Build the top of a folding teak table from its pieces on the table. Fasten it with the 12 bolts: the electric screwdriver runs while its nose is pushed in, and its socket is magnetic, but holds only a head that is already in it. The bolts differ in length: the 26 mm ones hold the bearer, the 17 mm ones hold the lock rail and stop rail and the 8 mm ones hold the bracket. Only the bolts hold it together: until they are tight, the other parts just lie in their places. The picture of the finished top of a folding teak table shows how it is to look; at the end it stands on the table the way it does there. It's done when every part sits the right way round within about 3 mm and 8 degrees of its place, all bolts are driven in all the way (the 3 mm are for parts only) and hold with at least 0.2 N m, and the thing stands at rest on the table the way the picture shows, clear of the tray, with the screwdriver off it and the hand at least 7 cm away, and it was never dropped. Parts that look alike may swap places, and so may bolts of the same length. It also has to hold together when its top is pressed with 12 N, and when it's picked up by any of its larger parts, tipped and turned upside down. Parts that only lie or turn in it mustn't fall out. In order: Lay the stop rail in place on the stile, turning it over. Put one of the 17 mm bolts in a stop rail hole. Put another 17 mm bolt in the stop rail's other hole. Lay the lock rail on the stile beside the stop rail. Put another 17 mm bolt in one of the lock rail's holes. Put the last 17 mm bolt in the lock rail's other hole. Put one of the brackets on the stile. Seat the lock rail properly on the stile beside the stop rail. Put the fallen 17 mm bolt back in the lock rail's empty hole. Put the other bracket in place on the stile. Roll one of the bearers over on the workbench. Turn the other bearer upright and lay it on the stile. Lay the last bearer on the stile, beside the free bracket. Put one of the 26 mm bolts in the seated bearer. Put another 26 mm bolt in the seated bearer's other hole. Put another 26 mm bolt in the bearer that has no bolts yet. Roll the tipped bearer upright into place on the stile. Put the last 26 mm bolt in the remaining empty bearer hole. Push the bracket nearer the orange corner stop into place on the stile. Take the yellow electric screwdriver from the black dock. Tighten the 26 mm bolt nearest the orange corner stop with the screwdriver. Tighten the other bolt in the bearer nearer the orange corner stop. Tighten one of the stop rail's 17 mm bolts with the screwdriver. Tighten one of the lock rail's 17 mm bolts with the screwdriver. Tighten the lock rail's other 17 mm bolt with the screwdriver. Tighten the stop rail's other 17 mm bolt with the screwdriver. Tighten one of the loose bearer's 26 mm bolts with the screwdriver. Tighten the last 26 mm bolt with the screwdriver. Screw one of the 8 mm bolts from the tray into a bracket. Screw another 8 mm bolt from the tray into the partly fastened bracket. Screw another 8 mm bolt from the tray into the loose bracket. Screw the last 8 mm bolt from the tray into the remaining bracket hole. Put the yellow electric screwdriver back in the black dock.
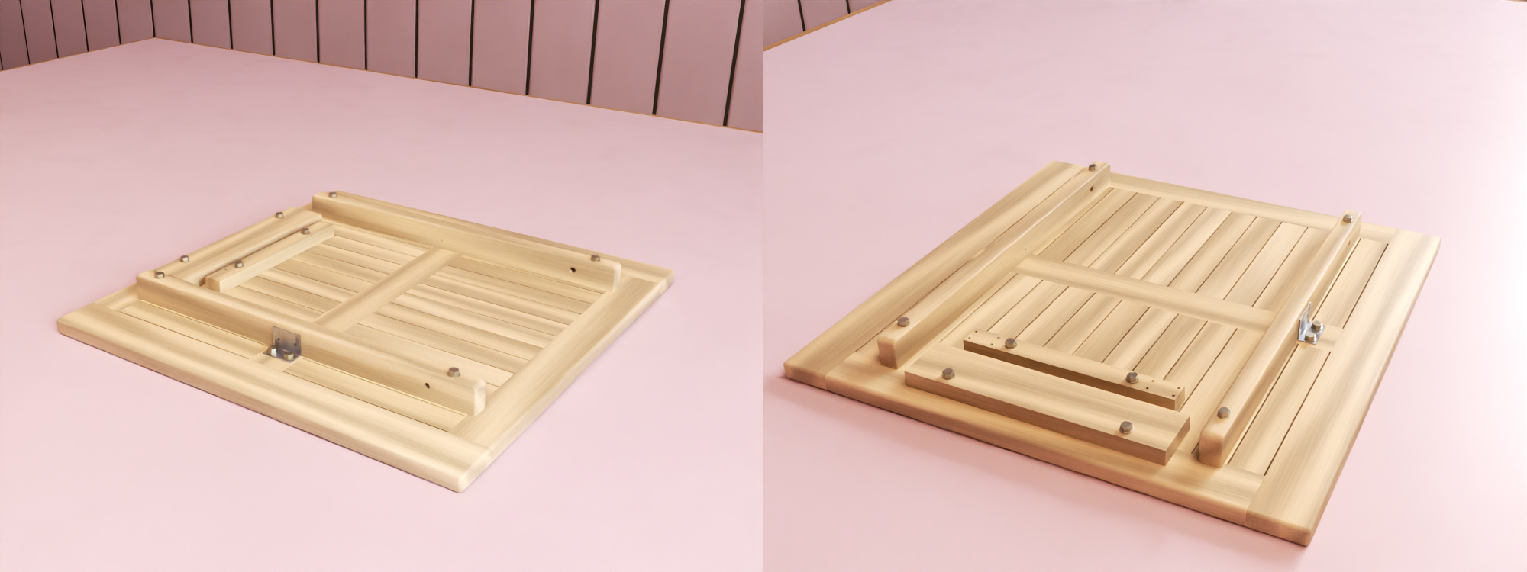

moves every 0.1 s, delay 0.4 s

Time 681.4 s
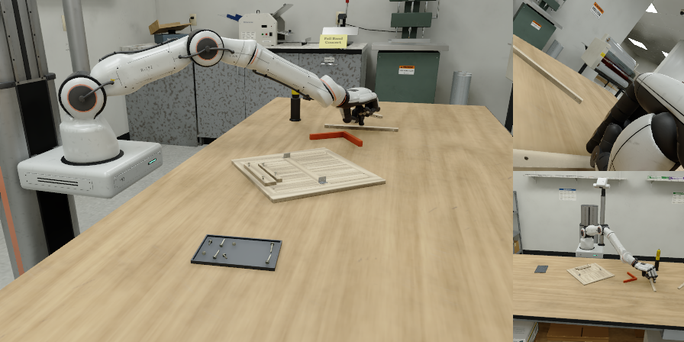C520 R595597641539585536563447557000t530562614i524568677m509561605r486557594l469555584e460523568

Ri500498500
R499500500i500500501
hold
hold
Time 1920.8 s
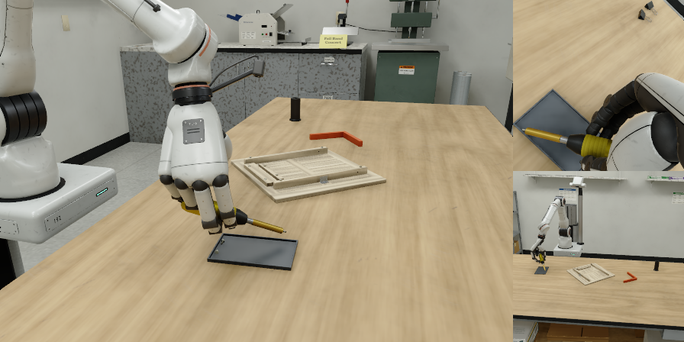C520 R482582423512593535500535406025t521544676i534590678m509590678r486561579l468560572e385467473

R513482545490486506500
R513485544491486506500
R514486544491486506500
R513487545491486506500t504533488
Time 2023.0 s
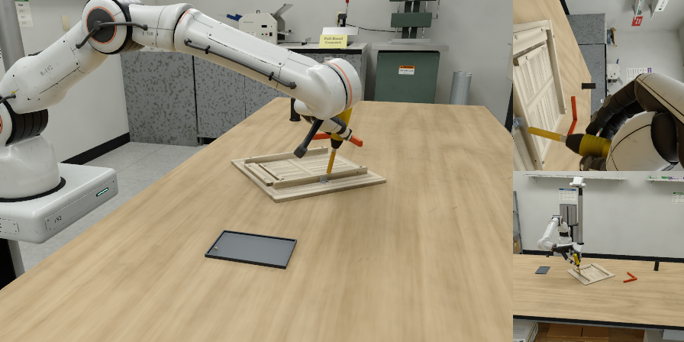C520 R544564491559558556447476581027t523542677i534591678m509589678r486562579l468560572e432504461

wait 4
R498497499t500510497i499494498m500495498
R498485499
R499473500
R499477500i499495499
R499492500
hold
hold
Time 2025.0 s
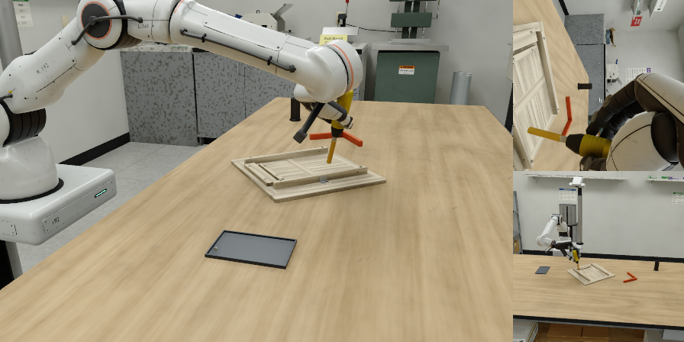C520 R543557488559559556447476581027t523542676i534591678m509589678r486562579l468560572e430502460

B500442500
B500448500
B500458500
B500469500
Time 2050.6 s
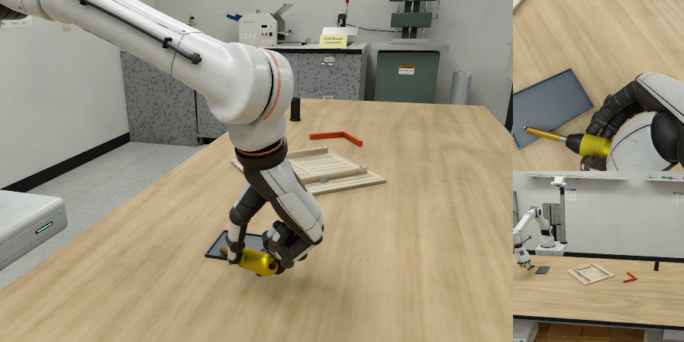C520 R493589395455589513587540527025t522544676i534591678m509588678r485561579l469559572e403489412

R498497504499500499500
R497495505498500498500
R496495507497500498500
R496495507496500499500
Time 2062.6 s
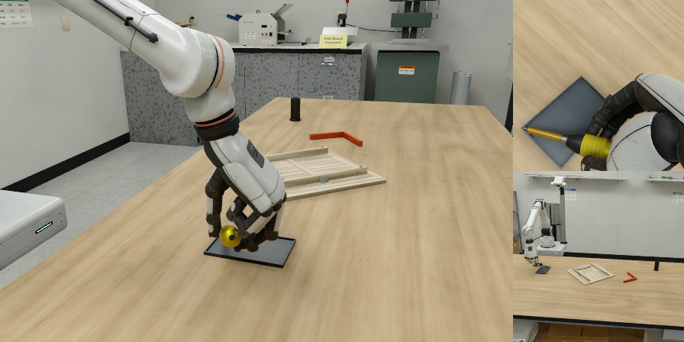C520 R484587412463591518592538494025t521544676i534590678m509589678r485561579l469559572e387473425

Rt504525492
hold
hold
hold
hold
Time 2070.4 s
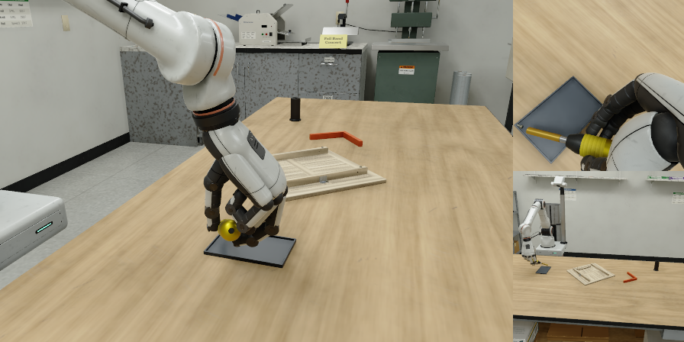C520 R484582408463591518592539495025t521544676i534590678m509589678r485561579l469559572e386473424

R501502503
R500502501
R499502501500500500500
R499501500
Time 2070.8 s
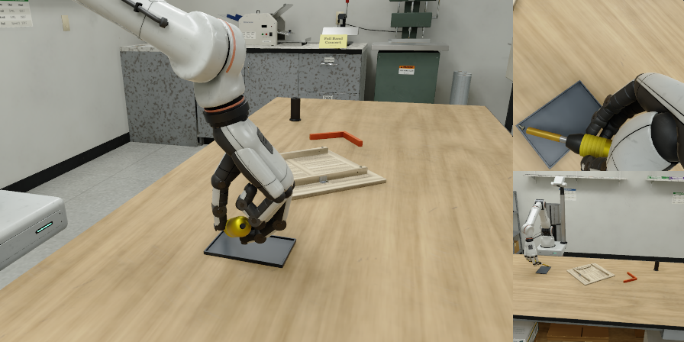C520 R487583411463592509593537502025t521544676i534590678m509589678r485561579l469559572e388474426

R499501500
hold
hold
hold
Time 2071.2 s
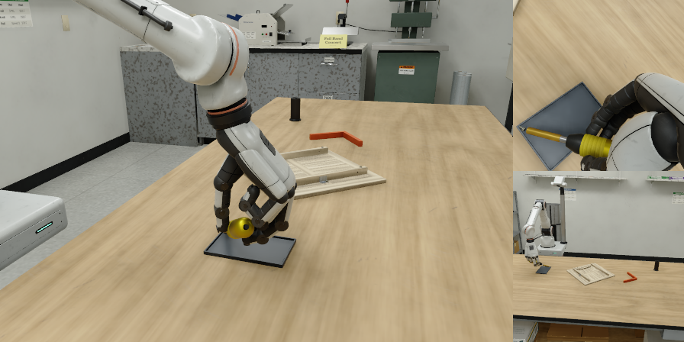C520 R488584411463592508593537503025t521544676i534590678m509589678r485561579l469559572e389474426

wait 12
R497499499499501500500
R496499499499503500500
R496498500500504499500
R496498499500503499500
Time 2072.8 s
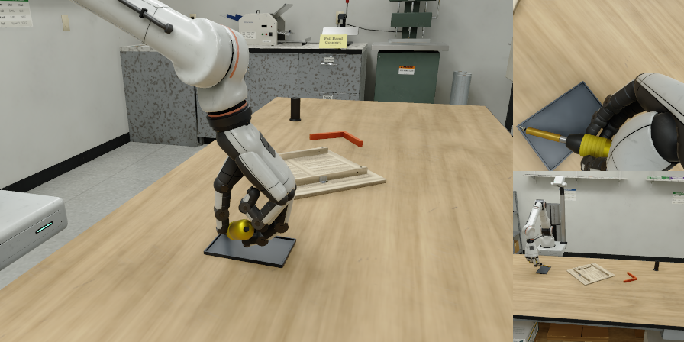C520 R488585411462592508593537503025t521544676i534590678m509589678r485561579l469559572e389474426

R496499499500503500500
R496499500500503500500
R496499500500503500500
R497498499500503500500
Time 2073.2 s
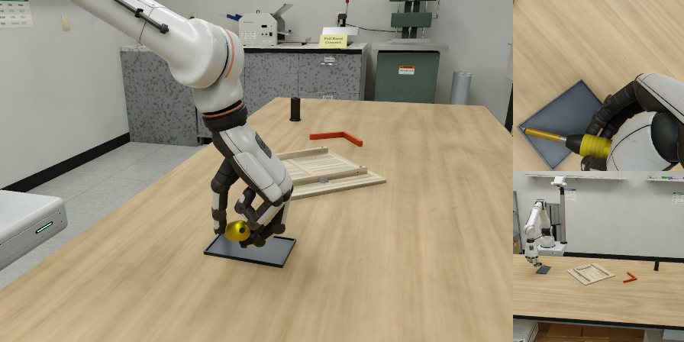C520 R487585411463593510593537499025t521544676i534590678m509589678r485561579l469559572e388474426

R498499500
hold
R499499502499500500500
R499498502
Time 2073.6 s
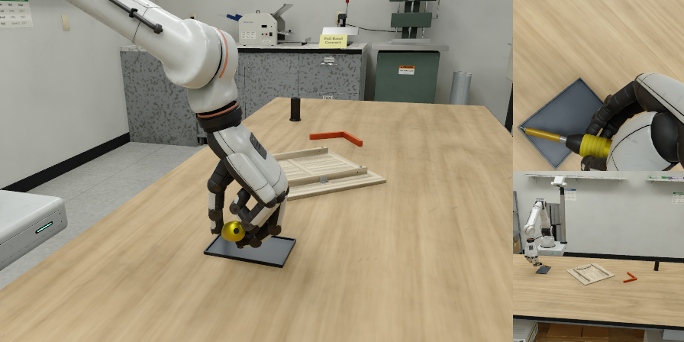C520 R485586411464592512593537495025t521544676i534590678m509589678r485561579l469559572e386473426

R498498502
hold
hold
hold
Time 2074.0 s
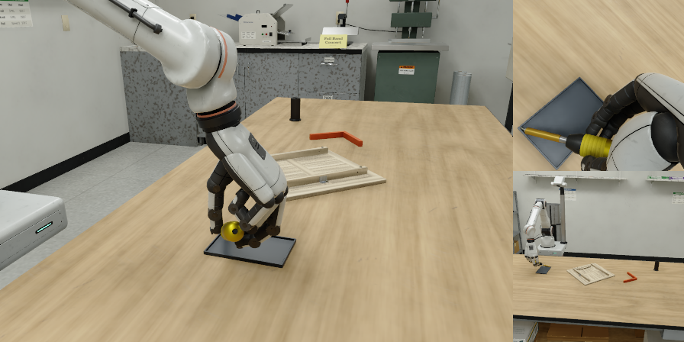C520 R485586412464592512593537493025t521544676i534590678m509589678r485561579l469559572e386473427

hold
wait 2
Rt503525492
hold
hold
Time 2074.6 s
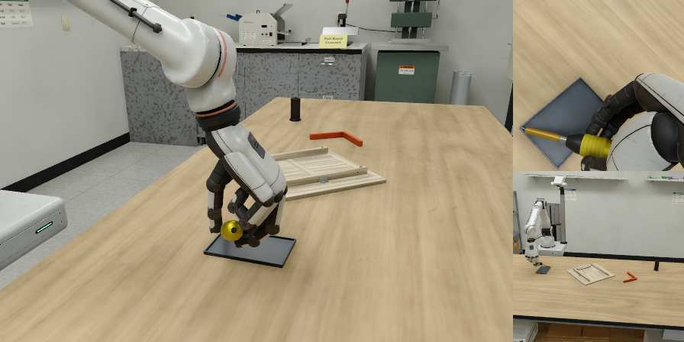C520 R485586412464592512593537493025t521544676i534590678m509589678r485561579l469559572e386472427

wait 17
Rt504525492
R499500502
R499500503
R498501504
R498501504
R498501504
R498501504
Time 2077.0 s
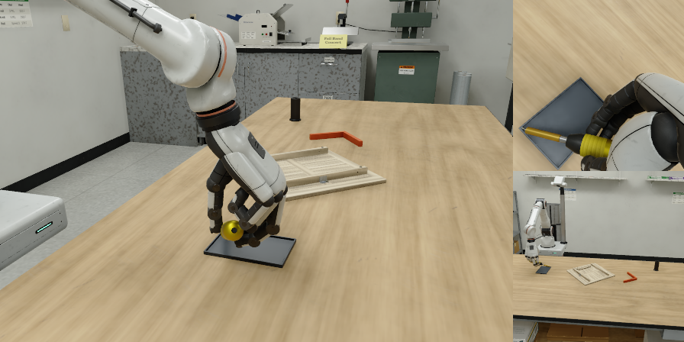C520 R485586412464593512593537493025t521544676i534590678m509589678r485561579l469559572e386472427

R498501504
R498501504
R498501504
R498501504
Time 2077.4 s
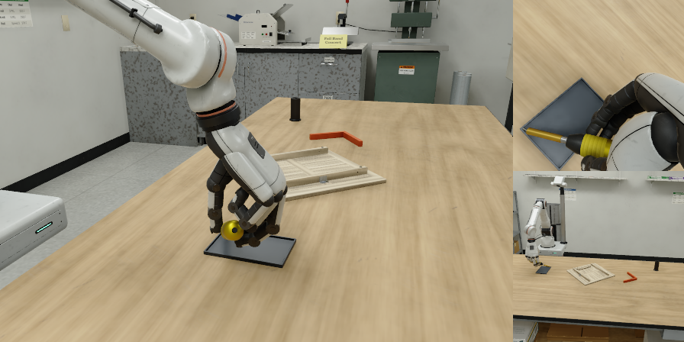C520 R485586413464593511593537493025t521544676i534590678m509589678r485561579l469559572e385472427

R497502504501501500500m499487494
R496503503502502500500
R495503502502502500500
R496502502502503501500
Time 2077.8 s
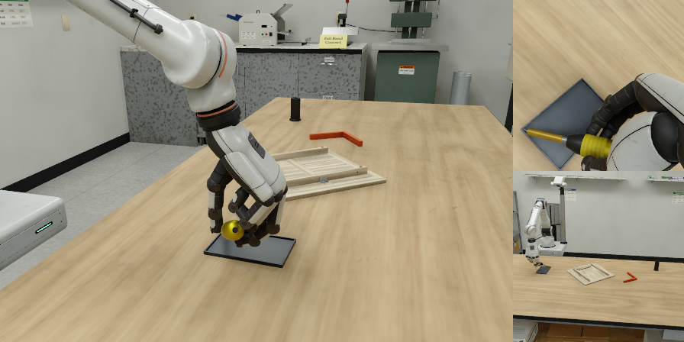C520 R485586413464593511593537493025t521544676i534590678m509589678r485561579l469559572e385472427

R496503503
R495503503501502500500
R495503503502503500500
R495503503t505525492
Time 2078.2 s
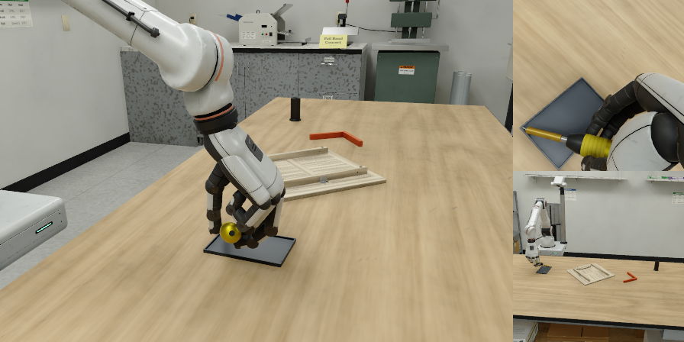C520 R484587414465592514593537492025t521544676i534590678m508589678r485561579l469559572e385472427

R497503503501501501500
hold
hold
R498501504500500500500
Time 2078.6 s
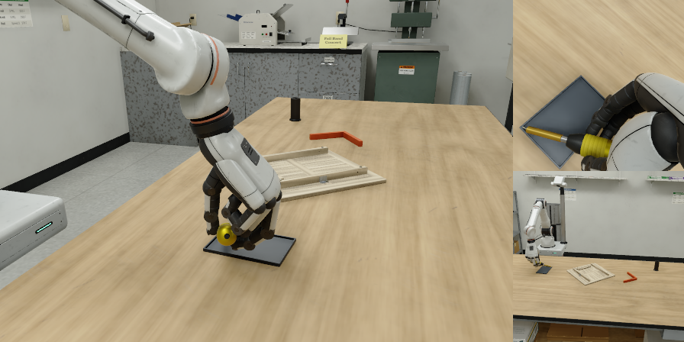C520 R483588414465592518592537489025t521544676i534590678m508589678r485561579l469559572e385472427

hold
hold
hold
hold
Rt506525492
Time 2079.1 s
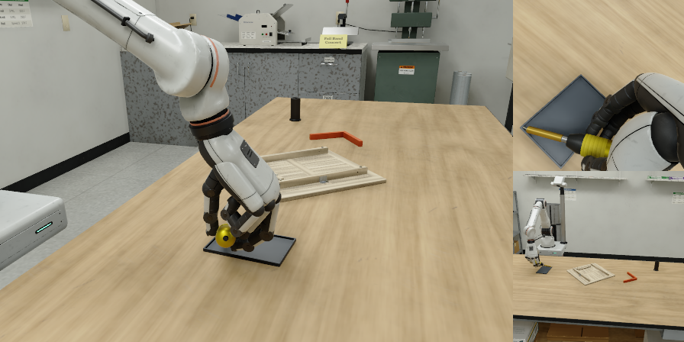C520 R483588414465592519592538488025t521544676i534590678m508589678r485561579l469559572e385472427

hold
hold
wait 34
Rm500486494
hold
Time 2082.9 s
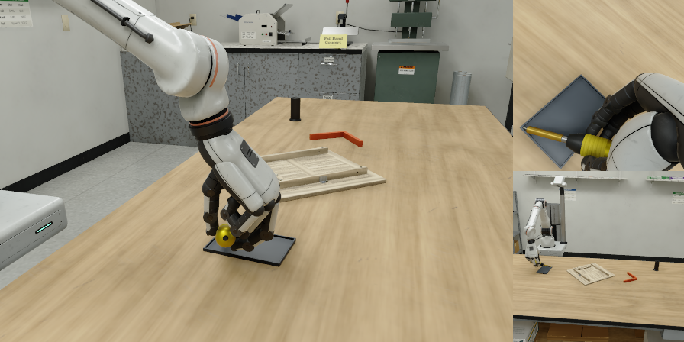C520 R483588414465592519592538488025t521544676i534590678m508589678r485561579l469559572e385472427

hold
hold
hold
hold
hold
hold
hold
hold
hold
hold
hold
hold
Rt506525492
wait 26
R498500504499499500500
R499499505498499500500
R499499506497499500500
R499499507
R499499506498499501500
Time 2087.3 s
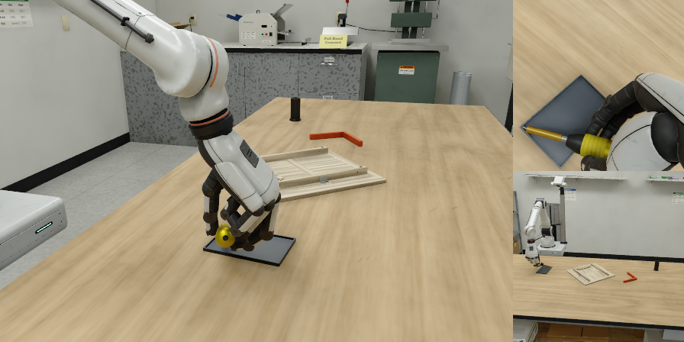C520 R483588414465592519592538488025t521544676i534590678m509589678r485561579l469559572e385472427

R499499505497499501500
R499500506497499500500
R499499506498499500500
R498500505
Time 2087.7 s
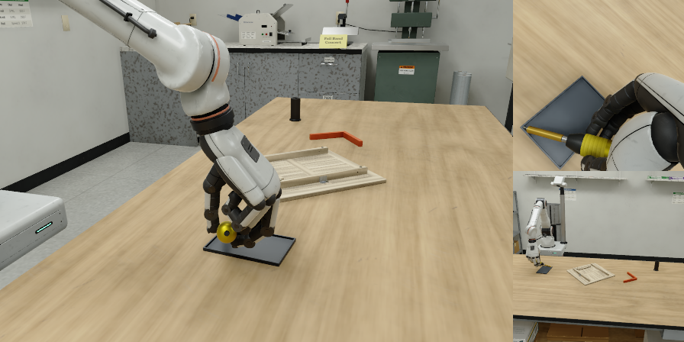C520 R483587415465592515592537488025t521544676i534590678m509589678r485561579l469559572e384471428

hold
R498501504
hold
hold
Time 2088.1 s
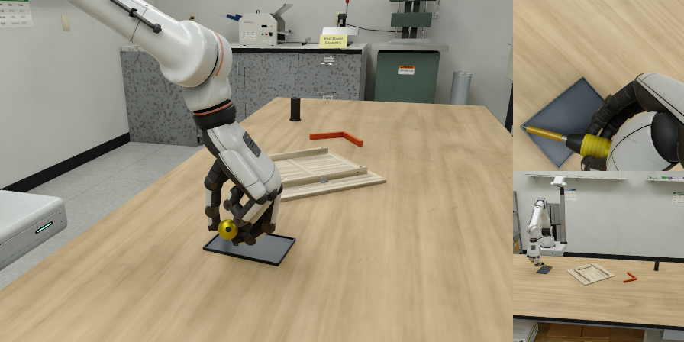C520 R484586416464593511592537488025t521544676i534590678m509589678r485561579l469559572e384471429

hold
hold
hold
hold
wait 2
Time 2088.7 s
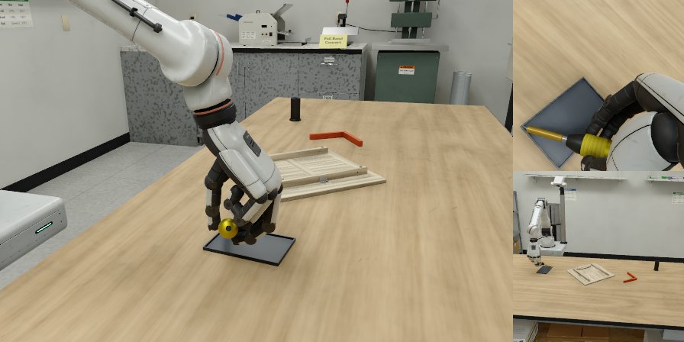C520 R484586416464593511592537488025t521544676i534590678m509589678r485561579l469559572e384471429

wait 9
Rt507525493
R497502503500501500500
R496503503501502500500
R496504503502502501500
R496504503502502501500t507525492
R496504503501502500500
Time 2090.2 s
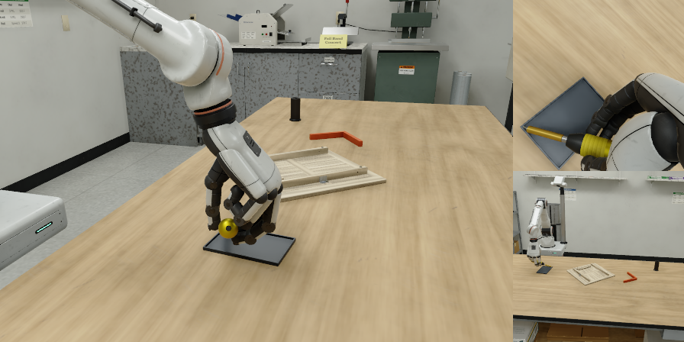C520 R484586416464593511592537488025t521544676i534590678m509589678r485561579l469559572e384471429

R495503502501502500500t506525492
R495502502502503501500
R496503502
R497503503501501500500
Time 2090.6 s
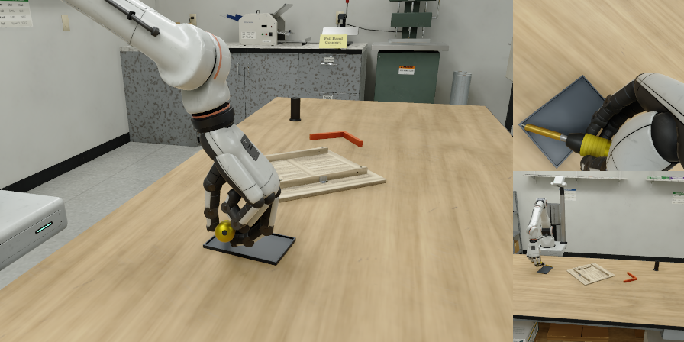C520 R483588416464592515592538486025t522544677i534590678m509589678r485561579l469559572e384471429

R498502504
hold
Rt505525492
hold
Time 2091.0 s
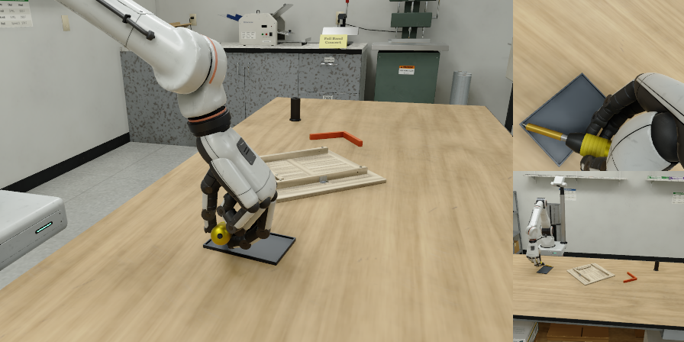C520 R482588416465592518591538484025t522544676i534590678m509589678r485561579l469559572e383471428

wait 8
Rt504525492
hold
hold
hold
hold
hold
hold
hold
Rm499486493
hold
hold
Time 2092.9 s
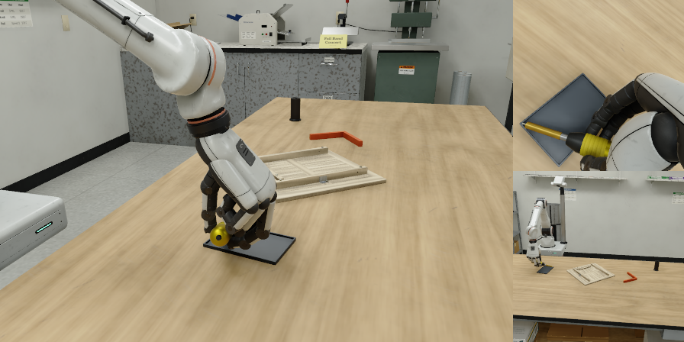C520 R482589417465592519591538484025t522544676i534591678m509589678r485561579l469559572e383471428

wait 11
Rt504524492
hold
hold
hold
hold
hold
Rt503525493
hold
hold
hold
hold
Ri498488497
Rt502525492m499487495
R498500500
R498499498
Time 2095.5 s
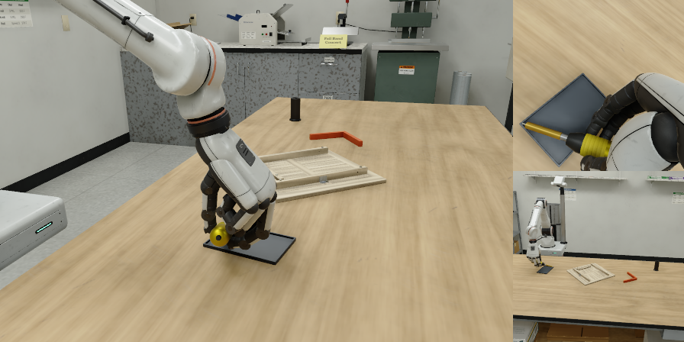C520 R482589417465592519591538484025t522543677i534590678m509589678r485561579l469559572e383471428

R498498496m500487494
R499496494i499487496
R499494493
R499493493
R499489493
R499486493
